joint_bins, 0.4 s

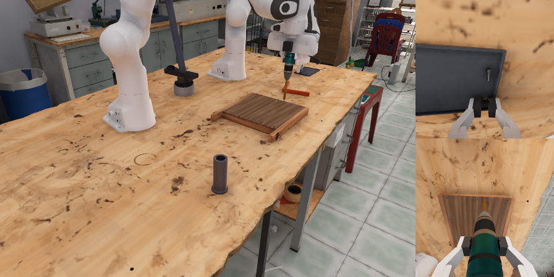R joints 27 24 25 106 -13 53 -32, 469 123 214, 0 -1 -100, 100 0 0, 35. L joints -33 21 -8 150 32 17 109, 336 633 19, 0 -14 -99, 2 -99 14, 10. Camera 935 -1072 560, -51 70 -50, 80 59 0

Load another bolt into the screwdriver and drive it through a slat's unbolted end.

128 128 128 130 128 126 128 1 128 128 128 128 128 128 128 31
